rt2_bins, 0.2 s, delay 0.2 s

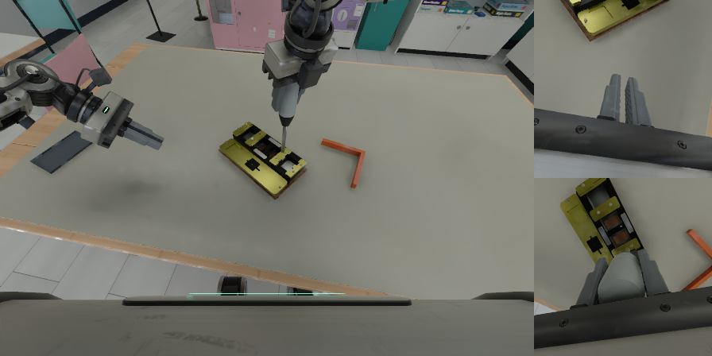R 469 -40 211, 22 13 -97, 49 -87 -1, 37. L 440 270 118, 0 -71 -71, -100 0 1, 8. Base. Head 0 57. Camera 110 0 463, 55 0 -84, 0 -100 0

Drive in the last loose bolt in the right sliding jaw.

0 127 129 128 128 128 128 204 128 128 128 128 128 128 234 128 128 128 128 128
